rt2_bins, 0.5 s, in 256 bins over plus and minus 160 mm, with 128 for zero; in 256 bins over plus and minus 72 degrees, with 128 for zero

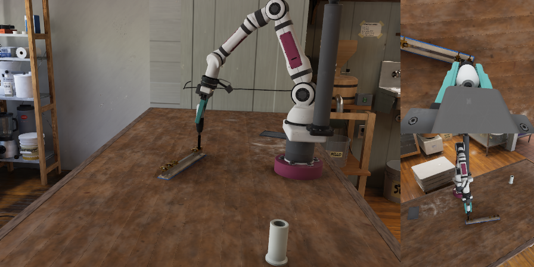R 380 -124 154, 25 -5 -97, -16 -99 1, 30. Camera 251 1308 470, 8 -96 -25, -100 -9 2

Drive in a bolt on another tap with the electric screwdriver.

0 128 128 126 128 128 128 191
